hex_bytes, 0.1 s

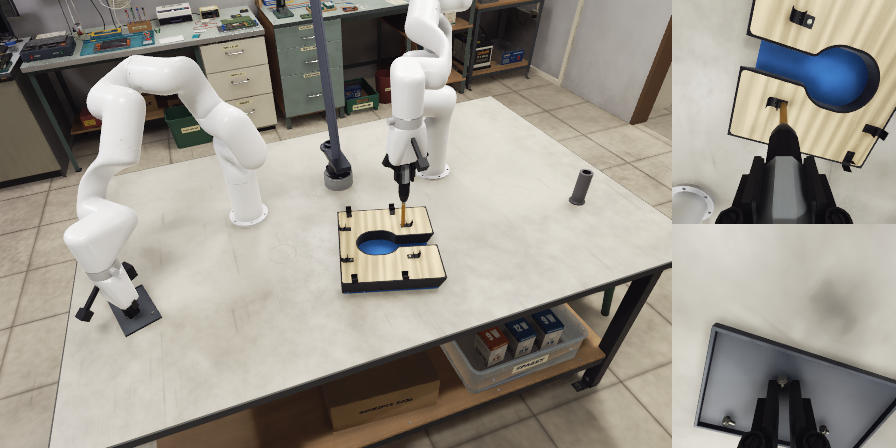R -585 894 770, 3 100 5, -85 0 53, 8. L 147 698 1038, 0 100 0, -95 0 -32, 29. Camera 923, -4 64 77, 100 6 0

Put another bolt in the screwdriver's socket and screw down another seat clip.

8008008007FD80B804F1C800800800800800800FD5
